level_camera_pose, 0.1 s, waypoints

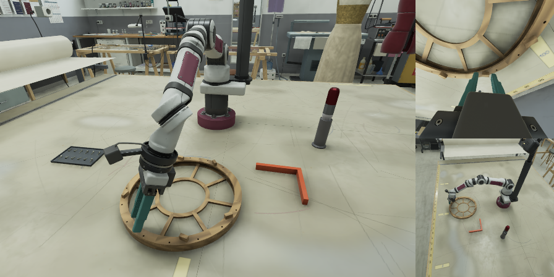R -154 374 315, -37 92 -16, 37 -2 -93, 30. Camera 418, 0 49 87, 100 1 0
R461593329463592484537498407030

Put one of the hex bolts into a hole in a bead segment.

R459588331464592486528496404014
